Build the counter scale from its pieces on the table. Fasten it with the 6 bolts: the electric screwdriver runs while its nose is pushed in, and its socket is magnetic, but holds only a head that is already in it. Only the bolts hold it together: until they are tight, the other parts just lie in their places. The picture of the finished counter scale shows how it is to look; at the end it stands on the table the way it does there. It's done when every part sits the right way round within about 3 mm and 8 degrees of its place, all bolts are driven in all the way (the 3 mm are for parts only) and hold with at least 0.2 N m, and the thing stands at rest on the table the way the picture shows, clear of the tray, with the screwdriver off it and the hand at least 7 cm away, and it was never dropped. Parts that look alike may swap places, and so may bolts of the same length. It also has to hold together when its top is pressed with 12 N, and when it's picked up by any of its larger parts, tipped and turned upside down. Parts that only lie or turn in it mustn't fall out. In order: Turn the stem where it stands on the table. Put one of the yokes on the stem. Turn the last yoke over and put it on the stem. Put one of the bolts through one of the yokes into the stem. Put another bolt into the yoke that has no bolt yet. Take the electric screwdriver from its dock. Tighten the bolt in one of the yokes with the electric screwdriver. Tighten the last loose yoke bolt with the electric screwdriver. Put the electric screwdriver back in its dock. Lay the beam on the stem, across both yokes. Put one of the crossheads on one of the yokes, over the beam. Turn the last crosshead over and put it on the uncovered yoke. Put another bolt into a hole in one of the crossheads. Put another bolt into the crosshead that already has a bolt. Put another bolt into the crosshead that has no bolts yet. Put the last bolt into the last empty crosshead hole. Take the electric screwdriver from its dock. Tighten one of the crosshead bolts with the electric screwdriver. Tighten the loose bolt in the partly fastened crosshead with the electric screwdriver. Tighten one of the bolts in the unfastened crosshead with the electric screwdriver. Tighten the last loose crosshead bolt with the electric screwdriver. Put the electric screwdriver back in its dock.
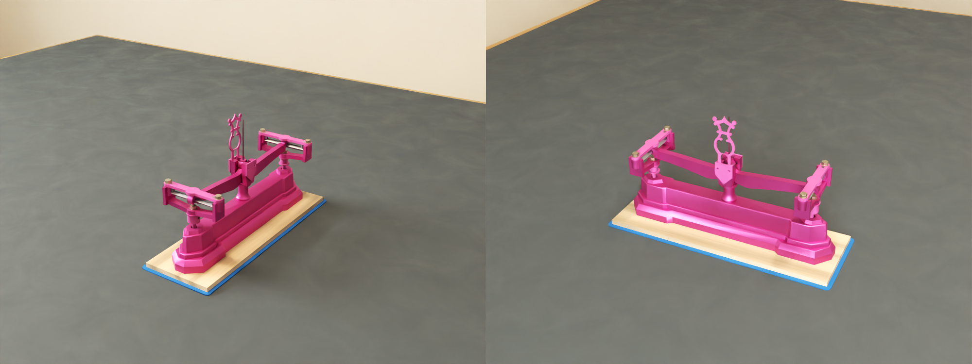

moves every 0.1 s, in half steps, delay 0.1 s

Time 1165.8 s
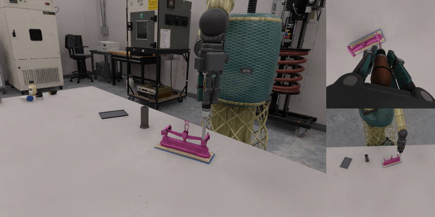C518 R535543424501600499537499407028e569399501

hold
hold
hold
hold
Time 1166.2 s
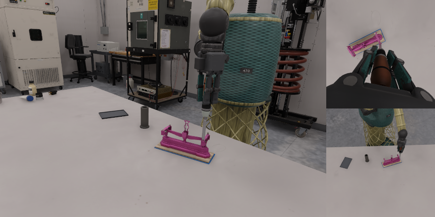C518 R535543424501600499537499407028e569399501

hold
hold
hold
hold
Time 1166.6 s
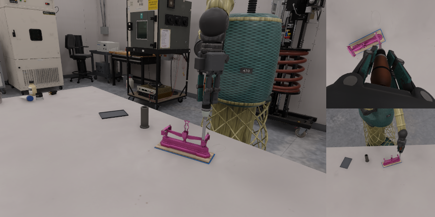C518 R535543424501600499537499407028e569399501

hold
hold
hold
hold
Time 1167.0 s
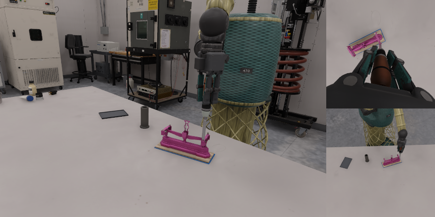C518 R535543424501600499537499407028e569399501

hold
hold
hold
hold
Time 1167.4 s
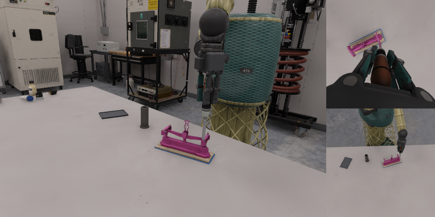C518 R535543424501600499537499407028e569399501

hold
hold
hold
hold
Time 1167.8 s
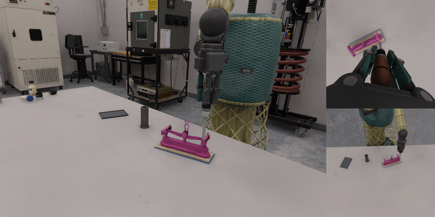C518 R535543424501600499537499407028e569399501

hold
hold
hold
hold
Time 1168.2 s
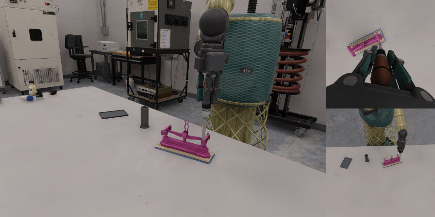C518 R535543424501600499537499407028e569399501

hold
hold
hold
hold
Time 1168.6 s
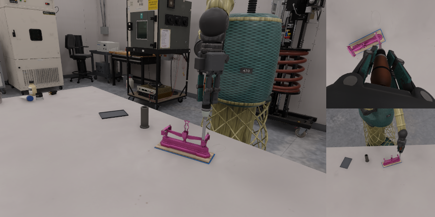C518 R535543424501600499537499407028e569399501

R502502500
R502504500
R500506500
R500506500
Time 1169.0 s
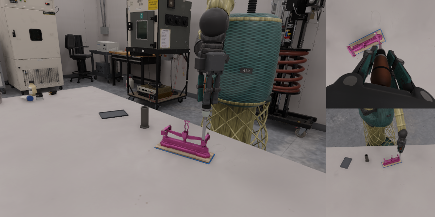C518 R536543424501600499537499407028e569399501

R500506500
R500506500
hold
hold
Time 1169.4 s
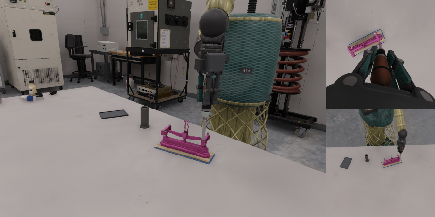C518 R536544424501600499537499407028e569399501

hold
R500506500
hold
hold
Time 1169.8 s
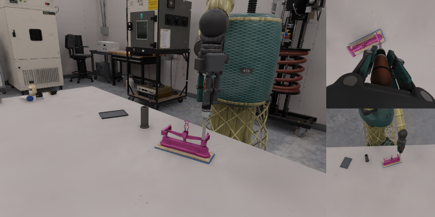C518 R536544424501600499537499407028e569399500

hold
hold
hold
R502506500
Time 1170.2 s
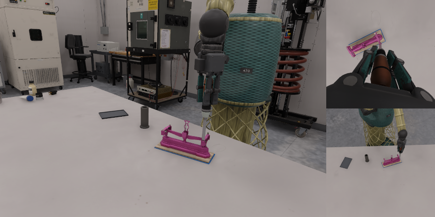C518 R536544424501600499537499407028e569399500

hold
hold
R500504500
hold
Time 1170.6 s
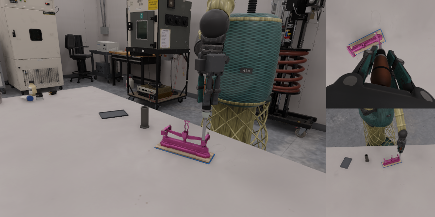C518 R536544424500600499537499407028e569399500

hold
R500506500
hold
hold
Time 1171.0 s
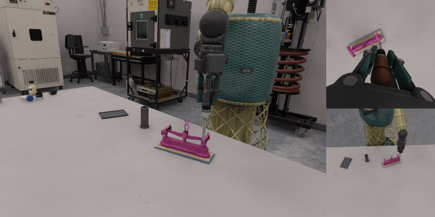C518 R536544424501600499537499407028e569399500

hold
hold
R500506500
hold
